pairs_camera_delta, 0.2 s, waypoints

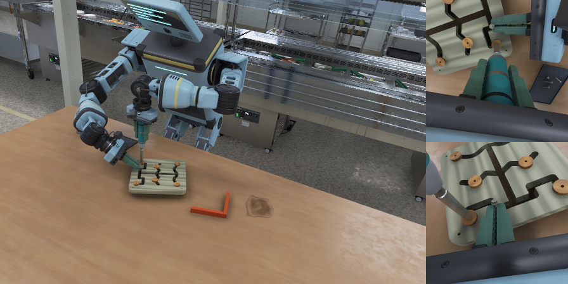R -307 95 1348, 75 60 26, -9 49 -87, 3. L -282 -24 1328, -12 87 49, -90 -30 32, 30. Base. Camera 838, 11 -86 -50

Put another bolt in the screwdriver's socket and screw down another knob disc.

R: position x=-1 y=+4 z=+1 rotation rx=+0.0 ry=-0.2 rz=+0.5 grip=-3 | L: position x=+0 y=+1 z=+1 rotation rx=+0.4 ry=+0.4 rz=-0.4 grip=-29 | base forward=+0 left=+0 turn_left=+0.0
